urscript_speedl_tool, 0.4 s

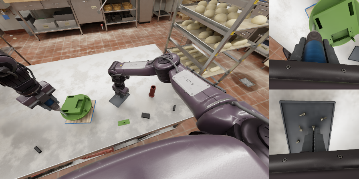R -98 660 426, 0 100 0, 87 0 -50, 2. L -410 447 238, 0 100 -1, 46 0 89, 34. Base. Head -18 53. Camera 675, 0 80 60, 100 0 0

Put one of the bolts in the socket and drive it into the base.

speedl(in_tool([0.000, 0.000, 0.000, 0.00, 0.00, 0.00]), a=5) # right
rq_move(255) # right
speedl(in_tool([-0.001, -0.001, 0.014, 0.00, 0.00, 0.00]), a=5) # left
rq_move(254) # left
set_base([0.000, 0.000, 0.000])
set_head([0.00, 0.00])
